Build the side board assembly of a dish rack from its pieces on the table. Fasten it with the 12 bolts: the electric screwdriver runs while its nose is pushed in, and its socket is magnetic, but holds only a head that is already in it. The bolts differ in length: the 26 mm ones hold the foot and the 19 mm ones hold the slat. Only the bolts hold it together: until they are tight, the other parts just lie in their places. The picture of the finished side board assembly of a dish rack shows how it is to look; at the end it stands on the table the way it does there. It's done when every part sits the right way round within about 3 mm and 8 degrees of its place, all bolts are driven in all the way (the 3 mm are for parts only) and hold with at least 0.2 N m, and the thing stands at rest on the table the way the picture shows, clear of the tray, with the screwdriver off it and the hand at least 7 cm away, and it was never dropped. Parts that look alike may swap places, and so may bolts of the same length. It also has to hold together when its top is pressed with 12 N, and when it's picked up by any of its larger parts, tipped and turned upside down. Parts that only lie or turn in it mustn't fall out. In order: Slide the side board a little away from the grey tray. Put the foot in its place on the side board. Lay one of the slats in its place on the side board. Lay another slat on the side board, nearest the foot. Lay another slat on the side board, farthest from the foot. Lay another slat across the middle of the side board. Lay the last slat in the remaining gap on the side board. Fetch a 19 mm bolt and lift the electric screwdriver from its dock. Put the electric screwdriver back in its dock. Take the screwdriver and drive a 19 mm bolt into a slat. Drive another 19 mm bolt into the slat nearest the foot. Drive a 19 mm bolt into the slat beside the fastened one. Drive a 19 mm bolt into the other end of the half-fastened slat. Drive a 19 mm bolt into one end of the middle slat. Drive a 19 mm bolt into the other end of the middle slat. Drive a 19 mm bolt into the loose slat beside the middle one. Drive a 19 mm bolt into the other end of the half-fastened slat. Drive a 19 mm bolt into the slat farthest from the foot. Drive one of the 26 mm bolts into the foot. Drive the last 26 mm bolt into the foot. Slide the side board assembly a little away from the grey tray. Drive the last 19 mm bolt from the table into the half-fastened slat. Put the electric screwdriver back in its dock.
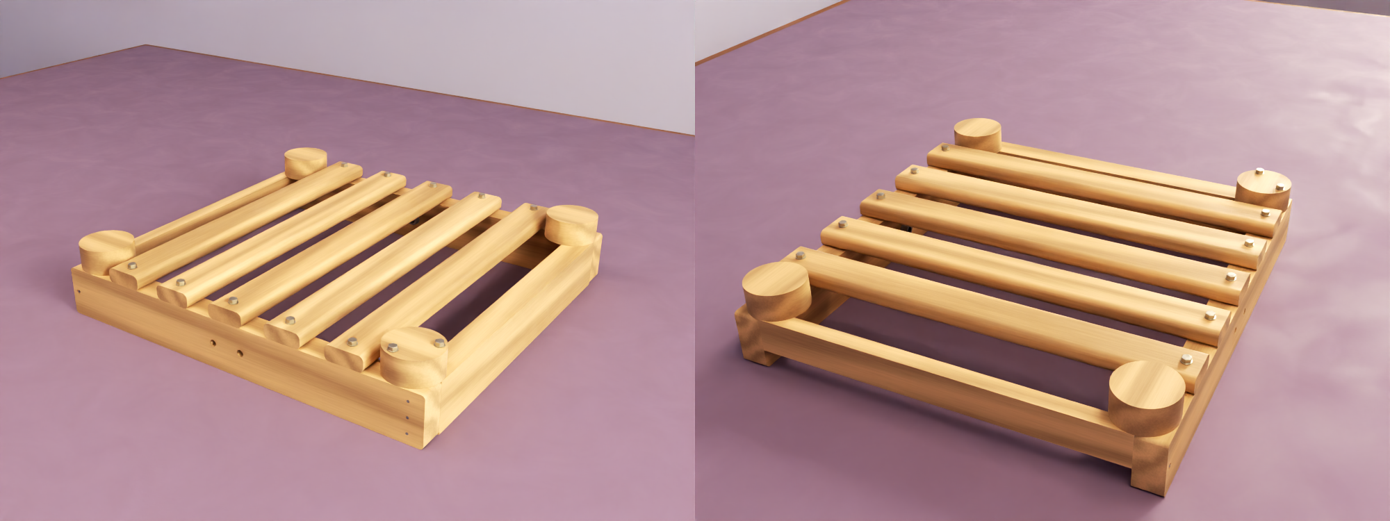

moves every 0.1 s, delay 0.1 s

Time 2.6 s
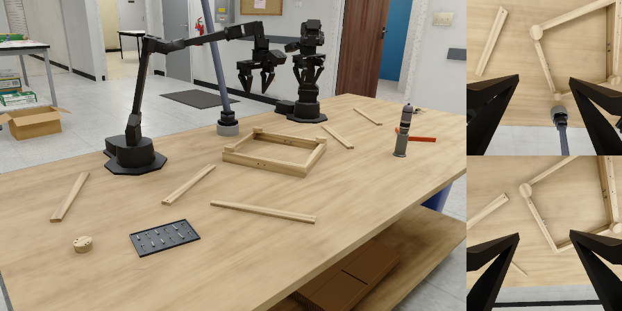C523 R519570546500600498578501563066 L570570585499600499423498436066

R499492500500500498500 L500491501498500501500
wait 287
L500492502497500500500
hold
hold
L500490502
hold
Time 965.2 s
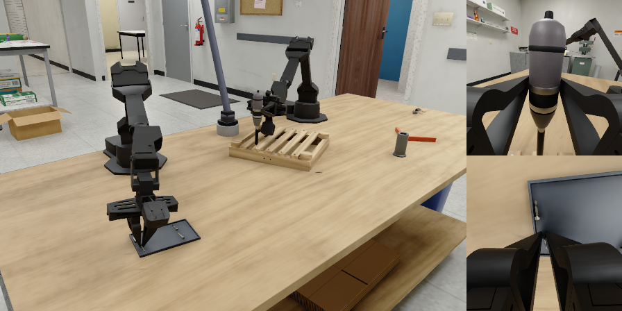C523 R447631420489599493587513547006 L520584549455489411411500545035

hold
hold
hold
hold
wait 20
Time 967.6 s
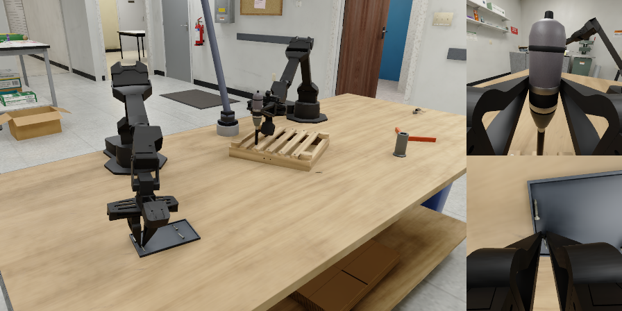C523 R447631420489599493587513547006 L520585549455489411411500545035

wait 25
R502498498
R502487496498500498500 L499487500497500502500
R503473494496500497500 L499489500
R506469495496500494500 L499491499
R511469498498500490500 L500492499
R513476500499500489500 L500491499
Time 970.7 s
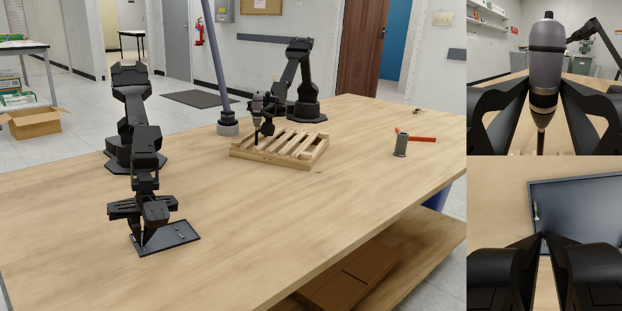C523 R447630420491599494587511547006 L520586549455489411411500545035

R511486501501500490500
R508492500500500493500
R504496499500500496500 L500489499498500503500
R502497498 L500490499499500502500
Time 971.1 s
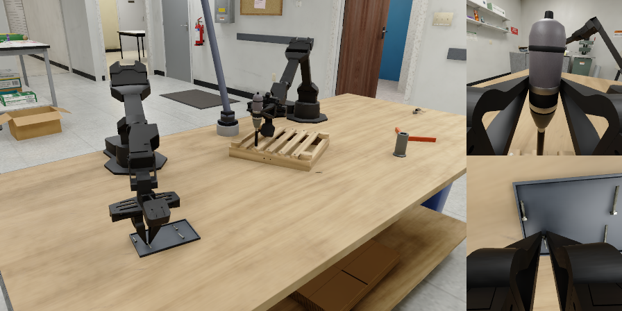C523 R450630422500600498588501548006 L520586549455489411411500545035

R501497498499500499515 L500492500
R500497497499500499506 L500492500499499501500
hold
hold
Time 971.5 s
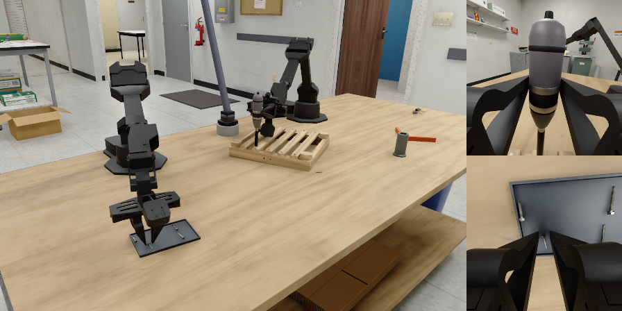C523 R451630422500600498588501548012 L520586548455489411411499545035

R501494497
R502488496497500499500
R502480494496500498500
R504481493497500499500
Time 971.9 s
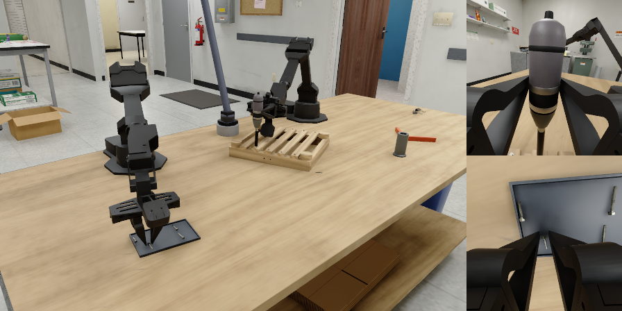C523 R451631422500600498588500548012 L520586548456489411410499545035

R506484491498500499500
R507486490
R507491490
R506494492
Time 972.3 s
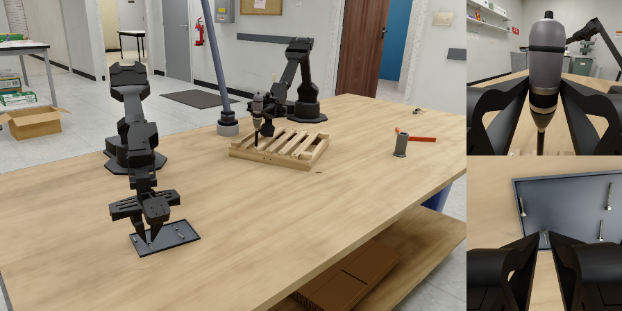C523 R451628420501600498588500548012 L520586548456489411410499545035

hold
hold
hold
hold
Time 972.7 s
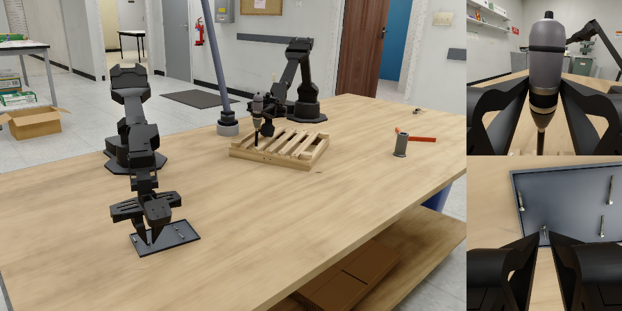C523 R452629419501600498588500548012 L520586548456489411410499545035

hold
hold
hold
hold
hold
hold
hold
hold
hold
R503492497
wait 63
R502493497 L499493500
R502496497498497500500 L498496500499500500500
R503500496498494500500 L498500501500501500500
R503502496498493500500 L498502501500501499500
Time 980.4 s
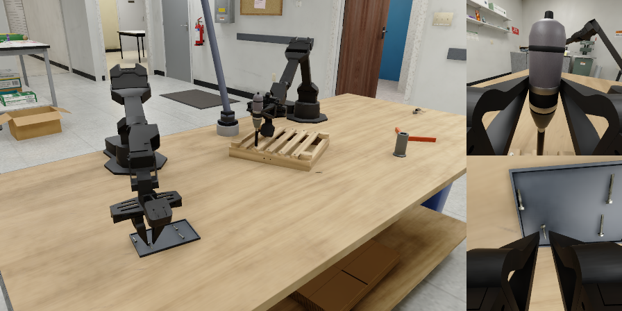C523 R452629419500600498587501550012 L520586549456489411410500545035

R503502496498494500500 L498503501
R503500497498495500500 L499504500501500500500
R502499497499495500488 L499505500
L499505500
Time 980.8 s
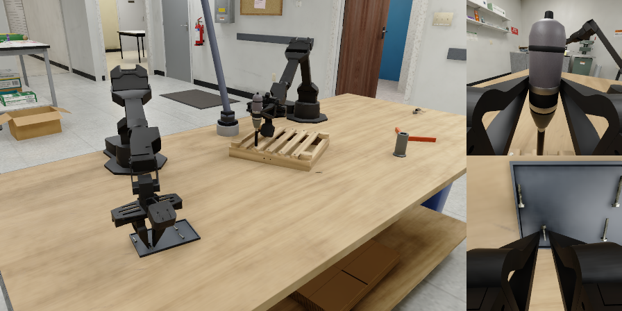C523 R452631419500600498584501555009 L520586549455489411411500545035

L499506500
L499506501502500499500
L500507501
L500508501
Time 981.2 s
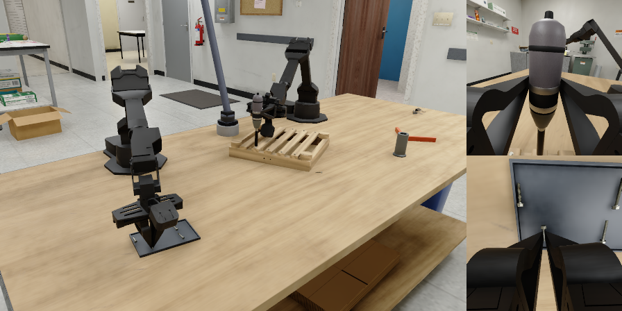C523 R453631419500600498583501556002 L520586549455489411411500545035

L500508501
hold
L499508500
hold
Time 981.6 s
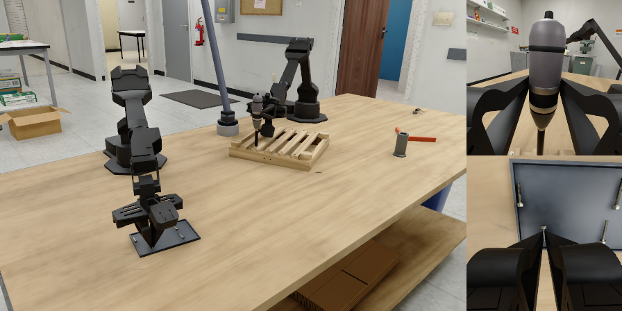C523 R453631419500600498583501556002 L520586549455489411411500545035

hold
L500508500
hold
hold
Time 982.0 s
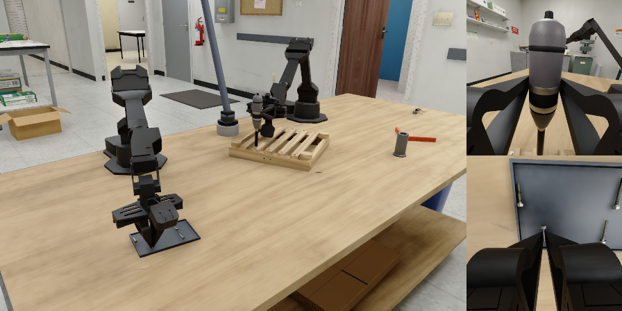C523 R453631419500600498583501556002 L520587549455489411411500545035

L500508500
hold
hold
hold
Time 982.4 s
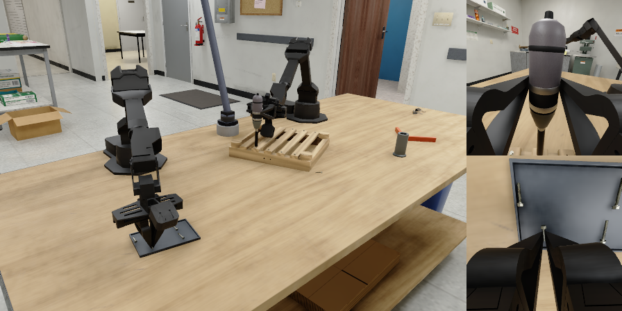C523 R453631419500600498583501556002 L520587549455489411411500545035

L499509501
hold
hold
hold
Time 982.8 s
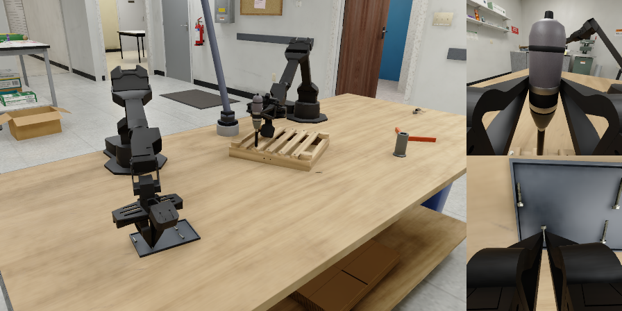C523 R453631419500600498583501556002 L520587549455489411411500545035

hold
hold
hold
hold
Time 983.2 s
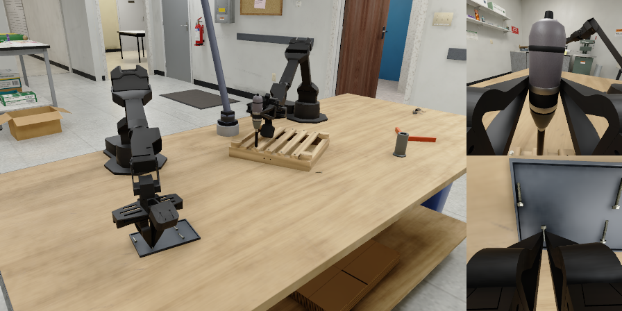C523 R453631419500600498583501556002 L520587549456489411411500545035

hold
hold
hold
L499509501
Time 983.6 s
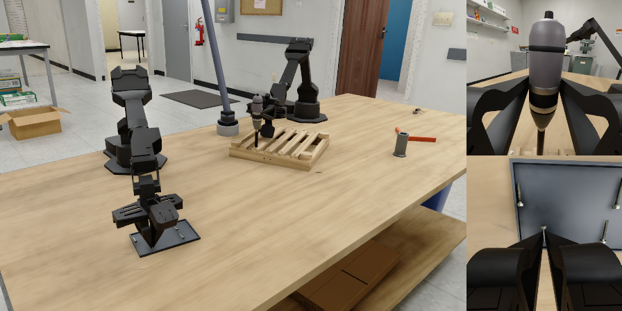C523 R453631419500600498583501556002 L520587549455489411411500545035

L499509501502500499500
hold
hold
hold
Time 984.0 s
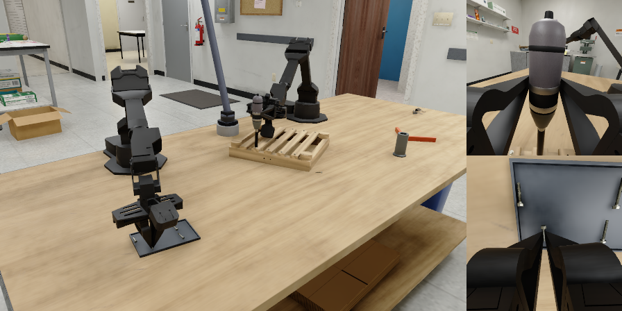C523 R453631419500600498583501556002 L520587549456489411411500545035

hold
L499509501
hold
hold
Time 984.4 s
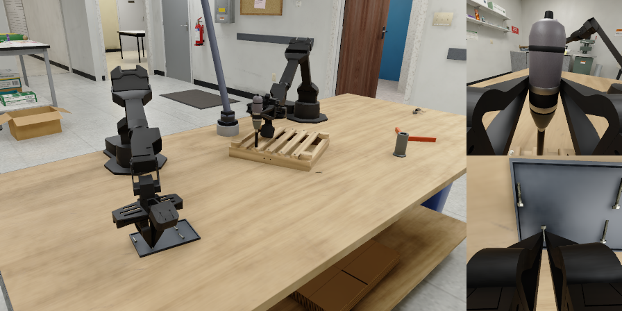C523 R453631419500600498583501556002 L520587549456489411411500545035

hold
hold
hold
hold
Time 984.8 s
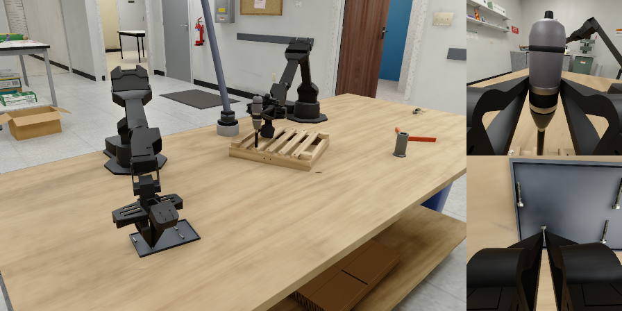C523 R453631419500600498583501556002 L520587549456490411411500545035

hold
hold
L499509501
hold
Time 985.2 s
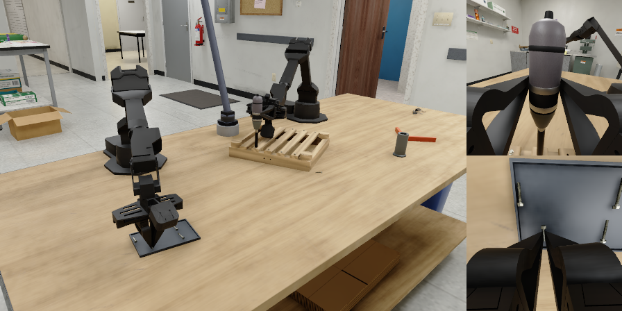C523 R453631419500600498583501556002 L520587549456490411411501545035

hold
L499509500
hold
L500509500
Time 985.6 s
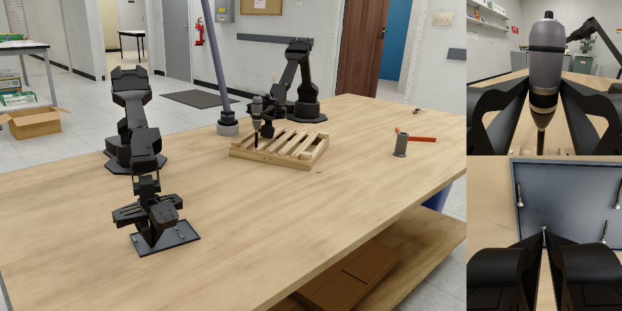C523 R453631419500600498583501556002 L520588549456490411411501545035

L500509501
hold
L499510501
hold
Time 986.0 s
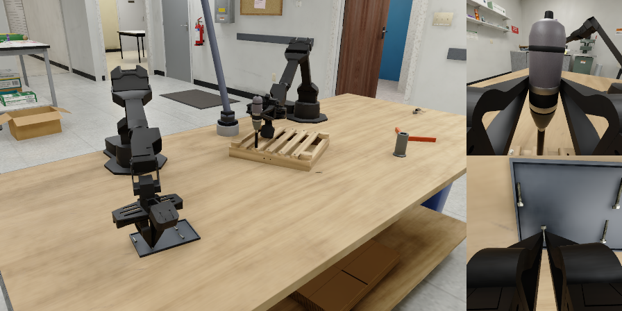C523 R453631419500600498583501556002 L520588549456490411411501545035

hold
L500510501503500499500
hold
hold
